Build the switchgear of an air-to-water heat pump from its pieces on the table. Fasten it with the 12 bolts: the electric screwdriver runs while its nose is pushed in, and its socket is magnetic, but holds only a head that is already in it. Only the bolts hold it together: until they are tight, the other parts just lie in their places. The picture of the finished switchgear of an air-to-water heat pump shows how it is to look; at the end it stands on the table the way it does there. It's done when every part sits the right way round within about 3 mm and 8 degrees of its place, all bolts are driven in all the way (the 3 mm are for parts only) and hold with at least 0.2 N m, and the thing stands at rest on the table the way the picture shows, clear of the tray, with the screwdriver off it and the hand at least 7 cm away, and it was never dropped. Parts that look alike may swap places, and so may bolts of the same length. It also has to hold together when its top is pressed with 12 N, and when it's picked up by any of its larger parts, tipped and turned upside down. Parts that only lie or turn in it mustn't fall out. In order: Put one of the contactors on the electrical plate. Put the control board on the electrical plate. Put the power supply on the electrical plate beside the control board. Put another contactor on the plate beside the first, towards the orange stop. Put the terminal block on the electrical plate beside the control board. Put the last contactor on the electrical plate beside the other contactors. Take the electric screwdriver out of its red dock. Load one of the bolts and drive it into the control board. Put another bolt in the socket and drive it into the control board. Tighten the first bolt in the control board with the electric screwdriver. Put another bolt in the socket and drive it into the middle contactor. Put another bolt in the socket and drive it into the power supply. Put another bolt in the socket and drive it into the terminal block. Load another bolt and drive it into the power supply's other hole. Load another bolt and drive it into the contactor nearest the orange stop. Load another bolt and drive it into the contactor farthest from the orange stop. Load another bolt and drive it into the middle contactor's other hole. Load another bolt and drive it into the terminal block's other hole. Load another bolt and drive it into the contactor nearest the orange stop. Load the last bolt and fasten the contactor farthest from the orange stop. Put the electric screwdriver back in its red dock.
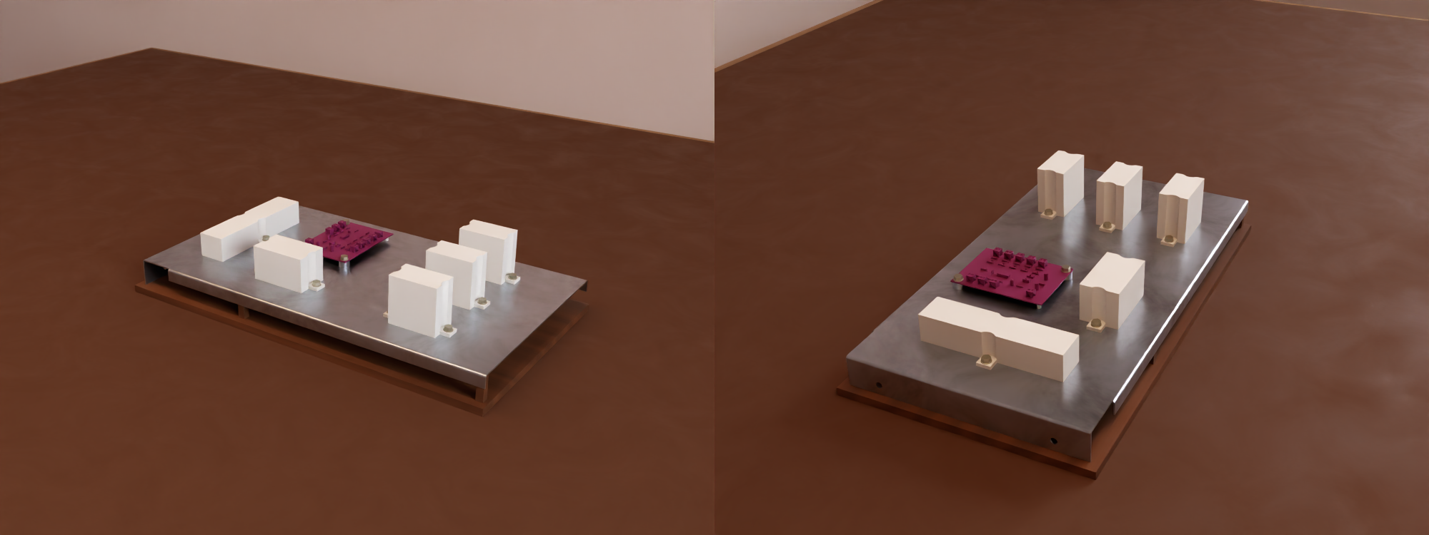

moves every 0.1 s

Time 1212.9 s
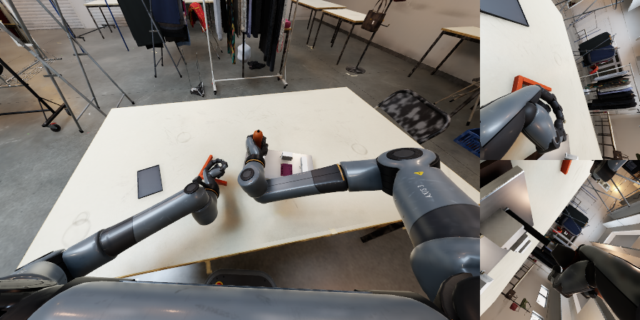C551 R527611362573501569431501573000t538558605i524538570m506537569r487533564e590570299 L487625349561488579562445444000t518460607i524449608m506455565r487458558e400606254

Ri499509486m503509489r502511490 L498501493497492493500
Ri499509486m503509489r502511490 L499500498498496496500
Ri499509486m503509489r502511490
Ri499509486m503509488r502511490
Ri499509486m503509488r502511490
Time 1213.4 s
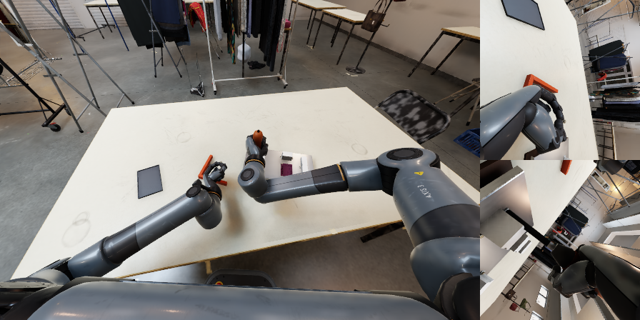C551 R527611362573501569431501573000t538558605i524537570m506537569r487533563e590570299 L486624348554487583562439451000t518460607i524449608m506455565r487458558e402608251

R500504500i499509486m503509488r502511490
Ri499509486m503509489r502511490
Ri499509486m503509489r502511491
Ri499509486m503509489r502511491
Ri499509486m503509489r502511491
Ri499509486m503509489r502511491
Ri499509486m503509489r502511491
Ri499509486m503509489r502511491
Ri499509486m503509489r502511490
Ri499509486m503509489r502511490
R499496499i499509486m503509489r502511491
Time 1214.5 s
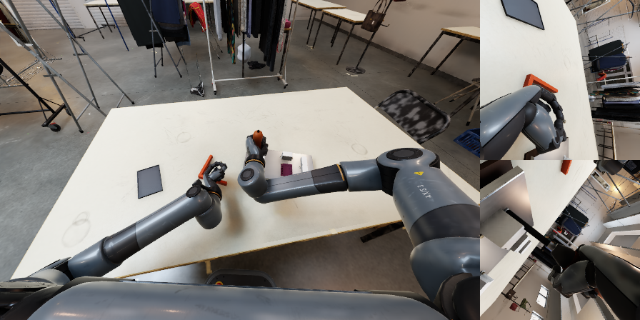C551 R527611362573501569431501573000t538558605i524537569m506536569r487533563e590570299 L487624348554487583562439450000t518460607i524449608m506455565r487458558e402608251

R499487498i499509487m503509489r502511491
R499487498i499509486m503509489r502511491
R499490499501500499500i499509486m503509489r502511491
Ri499509486m503509489r502511491
Ri499509486m503509489r502511491 L500500499
